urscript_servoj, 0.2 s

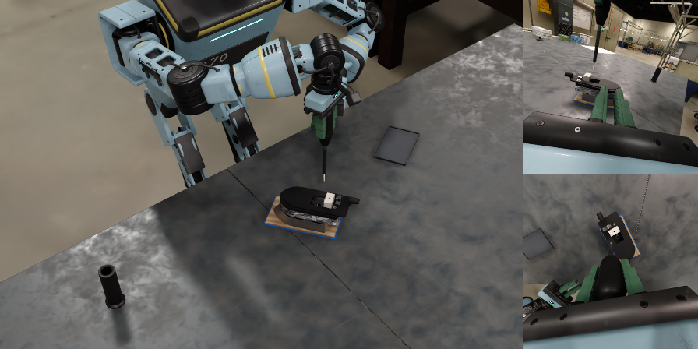R joints 127 8 -82 69 96 -102 42, 561 -18 1058, 1 1 -100, 34 -94 0, 35. L joints 34 55 -48 136 -31 -13 -110, 401 88 910, 64 -77 -3, -77 -64 0, 12. Torso joints 402. Base. Camera 1572 -868 2164, -61 40 -69, 58 81 -4
servoj([2.2174, 0.1386, -1.4233, 1.1961, 1.6690, -1.7842, 0.7371]) # right
rq_move(174) # right
servoj([0.5892, 0.9566, -0.8420, 2.3723, -0.5424, -0.2327, -1.9251]) # left
rq_move(228) # left
set_torso([0.402])
set_base([0.000, 0.000, 0.0000])

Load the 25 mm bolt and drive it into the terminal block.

servoj([2.2051, 0.1084, -1.4352, 1.0825, 1.6330, -1.7738, 0.6379]) # right
rq_move(255) # right
servoj([0.4741, 1.0074, -0.7367, 2.4227, -0.5817, -0.1977, -1.8852]) # left
set_base([0.000, 0.000, -0.0001])
